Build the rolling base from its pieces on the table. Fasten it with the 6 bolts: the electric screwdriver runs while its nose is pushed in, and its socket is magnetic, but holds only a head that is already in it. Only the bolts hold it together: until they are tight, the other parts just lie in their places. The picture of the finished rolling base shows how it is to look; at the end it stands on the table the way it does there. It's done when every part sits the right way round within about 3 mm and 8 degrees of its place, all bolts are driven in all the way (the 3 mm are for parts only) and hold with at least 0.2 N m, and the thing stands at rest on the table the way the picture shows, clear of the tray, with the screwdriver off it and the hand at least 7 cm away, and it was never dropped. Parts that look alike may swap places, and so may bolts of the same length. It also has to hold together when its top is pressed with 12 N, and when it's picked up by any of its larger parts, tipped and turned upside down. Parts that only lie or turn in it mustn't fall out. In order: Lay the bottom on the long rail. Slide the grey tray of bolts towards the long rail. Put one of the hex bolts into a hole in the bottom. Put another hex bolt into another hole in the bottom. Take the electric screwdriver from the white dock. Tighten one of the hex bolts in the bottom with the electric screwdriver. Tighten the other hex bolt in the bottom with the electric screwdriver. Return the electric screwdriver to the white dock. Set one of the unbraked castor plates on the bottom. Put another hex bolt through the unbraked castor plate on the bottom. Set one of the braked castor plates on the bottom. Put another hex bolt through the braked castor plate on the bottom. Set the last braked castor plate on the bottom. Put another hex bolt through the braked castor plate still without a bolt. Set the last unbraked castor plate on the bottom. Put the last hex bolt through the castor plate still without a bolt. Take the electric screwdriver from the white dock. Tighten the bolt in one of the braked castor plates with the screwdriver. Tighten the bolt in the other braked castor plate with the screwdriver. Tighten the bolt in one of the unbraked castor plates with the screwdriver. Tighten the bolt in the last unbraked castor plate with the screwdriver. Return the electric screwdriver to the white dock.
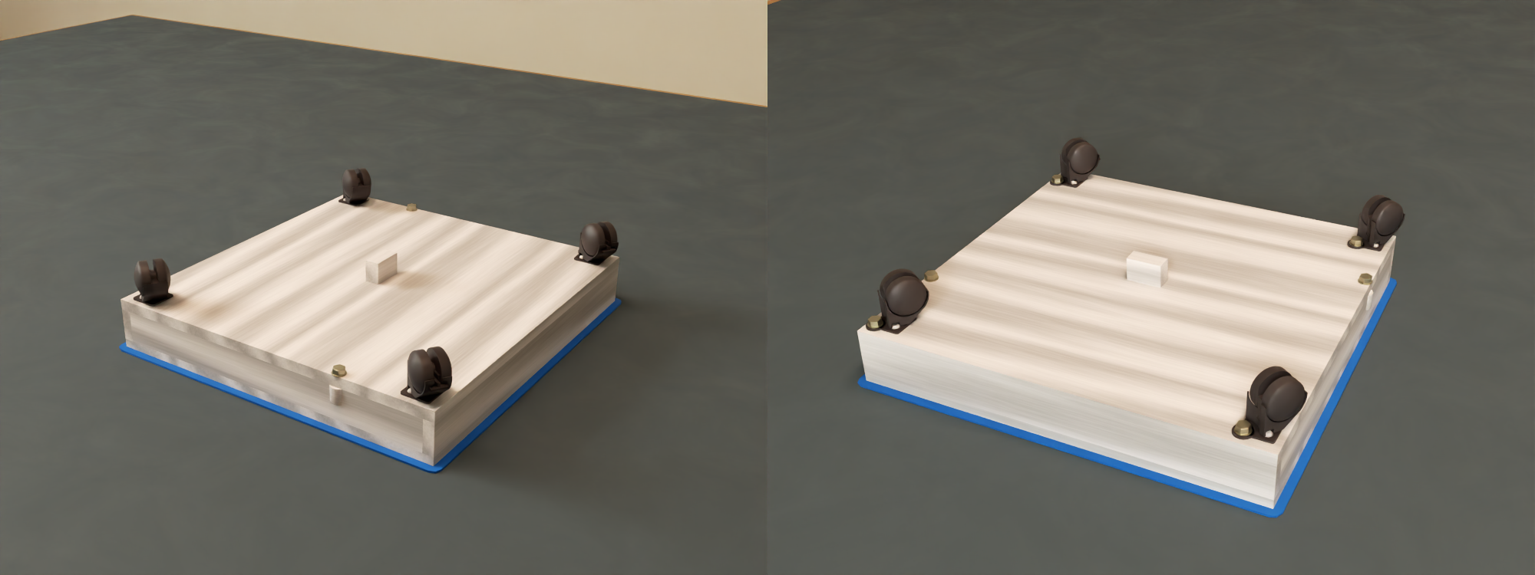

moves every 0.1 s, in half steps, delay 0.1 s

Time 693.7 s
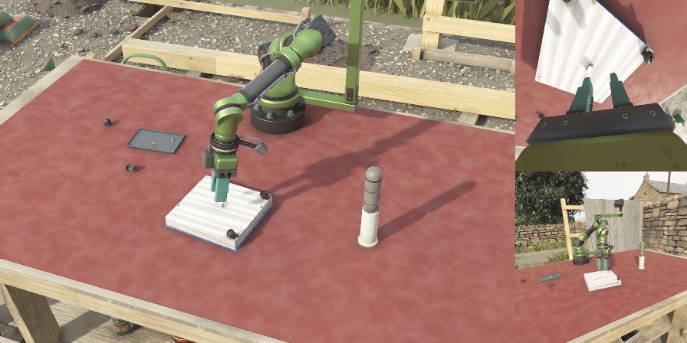C536 R470755578486599493525497403033e534678632

R429494579501510496500
R429494579501510496500
R429494579501510496500e460482506
R429494579503508495500
R431496578503508495500
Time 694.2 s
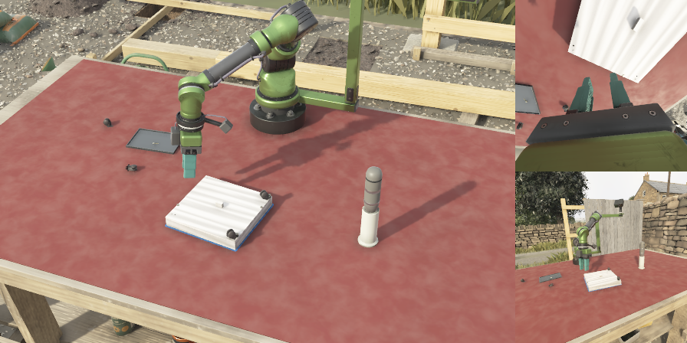C536 R451754600490599495515497401033e523670635

R432498580502510498500
R432498580502510498500
R432498580501508496500
R432500580501508496500e440498505
R432500580501508496500
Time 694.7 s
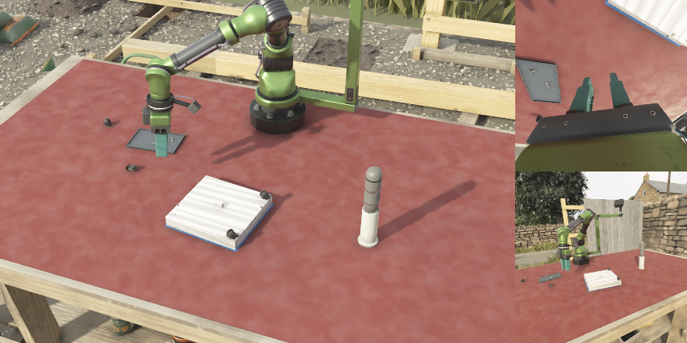C536 R432753622493600497507498400033e508666638

R432500580501510496500
R432500580501510496500
R434502580501508496500
R434504582502508498500e431516513
R434506582500508498500
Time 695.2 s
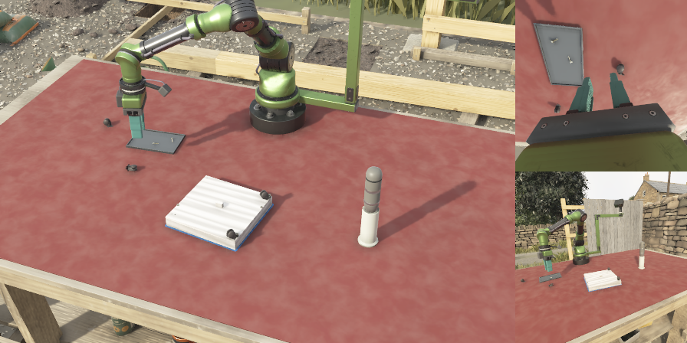C536 R413754645498600499498498400033e489667641

R434506582499510496500
R435506584501510496500
R435508584501508496500e424532529
R436510583499510496500
R436512583499510496500
